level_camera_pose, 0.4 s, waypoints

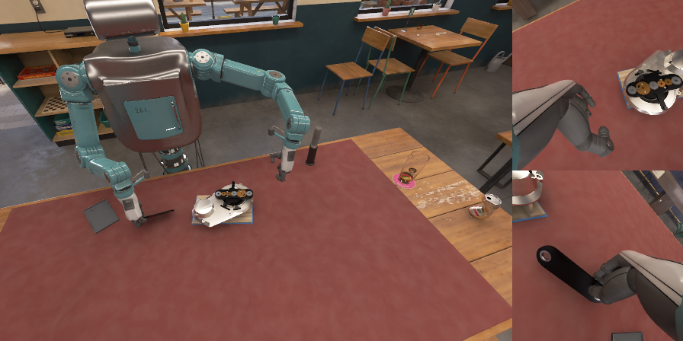R -453 815 541, -9 95 29, 28 30 -91, 0, tips 17 43 122, 23 57 125, 6 59 125. L 77 693 696, -46 80 38, -26 -53 80, 30, tips 16 -16 107, 16 -79 108, 6 -44 74. Base. Camera 850, 0 71 70, 100 -1 0
R387704385491595529528530409000t500500500i500500500m500500500 L519673424454580538474447580030t500500500i500500500m500500500 B500500500

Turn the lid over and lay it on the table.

R387704384488591539527541413000t502510496i499492497m500495497 L519673424454580538474447581030m500500499
